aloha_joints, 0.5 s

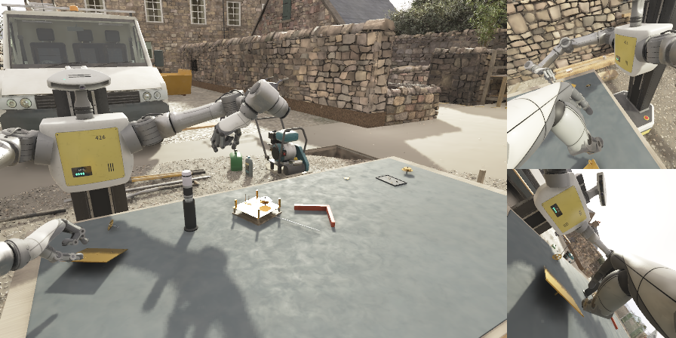R joints 86 35 -111 44 10 103 41, 651 -63 91, -25 64 -73, -69 41 59, 12, tips 15 31 134, 17 71 135, 7 47 80, -11 43 71. L joints 90 89 -84 75 -35 109 111, 475 421 250, -39 4 -92, 1 100 4, 31, tips 13 -18 134, 16 -84 135, 7 -47 80, -11 -44 71. Torso joints 507. Base. Camera 1470 5 549, -83 44 -33, 47 88 -1
[1.574, 1.546, -1.470, 1.310, -0.618, 1.900, 1.938, 0.30, 0.013, -0.018, 0.134, 0.016, -0.084, 0.135, 0.007, -0.047, 0.080, -0.011, -0.044, 0.071, 1.506, 0.612, -1.932, 0.760, 0.173, 1.801, 0.708, 0.11, 0.015, 0.031, 0.134, 0.017, 0.071, 0.135, 0.007, 0.047, 0.080, -0.011, 0.043, 0.071, 0.507, 0.000, 0.000, 0.000]

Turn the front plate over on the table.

[1.569, 1.548, -1.471, 1.315, -0.619, 1.894, 1.935, 0.30, 0.013, -0.018, 0.134, 0.016, -0.083, 0.135, 0.007, -0.047, 0.080, -0.011, -0.044, 0.071, 1.427, 0.581, -1.961, 0.733, 0.206, 1.823, 0.657, 0.11, 0.016, 0.031, 0.134, 0.017, 0.071, 0.135, 0.007, 0.047, 0.080, -0.011, 0.043, 0.071, 0.510, 0.000, 0.000, 0.000]
